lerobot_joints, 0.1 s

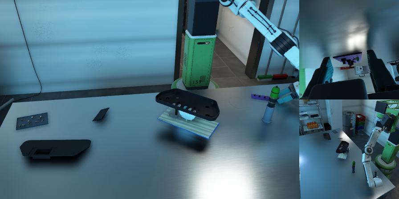R joints -24 66 -122 48 -79 100 -171, 575 270 18, -30 -71 -64, 92 -39 0, 60. Torso joints 490. Base. Camera 1737 -635 844, -83 12 -55, 14 99 0
{"j1.pos": -24.4, "j2.pos": 65.9, "j3.pos": -121.8, "j4.pos": 48.1, "j5.pos": -79.3, "j6.pos": 100.4, "j7.pos": -170.5, "grip.pos": 63, "t1.pos": 489.6, "forward.pos": 0.0, "left.pos": 0.0, "turn_left.pos": 0.0}

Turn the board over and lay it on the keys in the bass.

{"j1.pos": -23.9, "j2.pos": 66.0, "j3.pos": -121.9, "j4.pos": 48.8, "j5.pos": -79.5, "j6.pos": 99.9, "j7.pos": -170.4, "grip.pos": 60, "t1.pos": 489.5, "forward.pos": 0.0, "left.pos": -0.1, "turn_left.pos": 0.0}
